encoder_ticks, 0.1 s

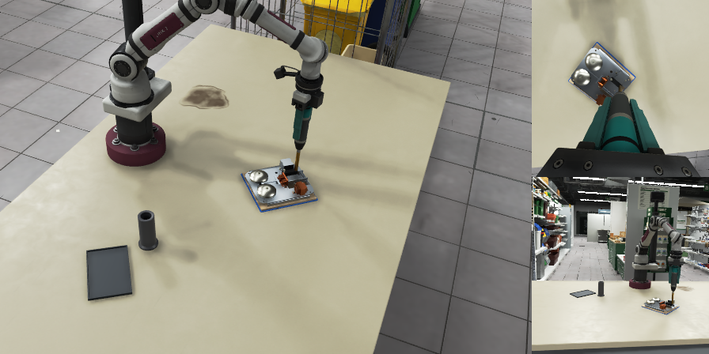R joints -9 40 76 -20 77 -2, 467 80 924, -3 2 -100, 20 98 1, 33. Camera 786 -1160 1820, -24 73 -64, 93 36 7
1945,2499,2916,1815,2928,2030,33

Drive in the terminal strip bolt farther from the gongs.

1946,2503,2911,1815,2935,2025,0
